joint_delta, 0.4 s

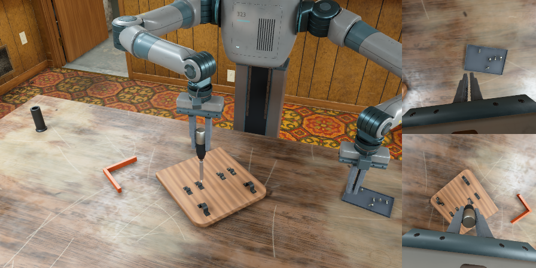R joints 93 18 -92 86 -87 89 62, 651 -42 202, 0 0 -100, 9 -100 0, 31. L joints 61 62 -69 102 78 -90 41, 552 424 68, -6 -1 -100, -6 100 0, 7. Torso joints 693. Base. Camera 1486 259 857, -77 -28 -57, -33 94 -1

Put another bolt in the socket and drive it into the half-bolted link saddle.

R501500500499500501500491 L431614508555473716140501 B500500500
